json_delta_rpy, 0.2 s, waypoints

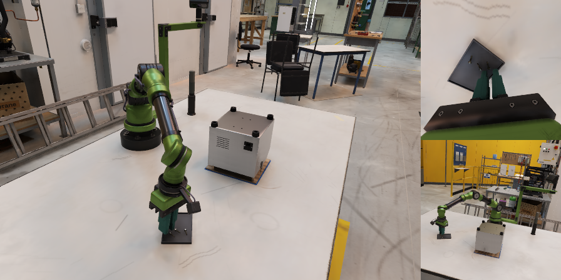R 408 -378 26, -12 -4 -99, -18 -98 6, 12. Camera 752 -830 563, -40 80 -45, 88 47 5

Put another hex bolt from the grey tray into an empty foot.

{"arm": {"position": {"x": 1.4, "y": 1.0, "z": -6.2}, "rotation": {"roll": -3.4, "pitch": -3.4, "yaw": 0.8}}}
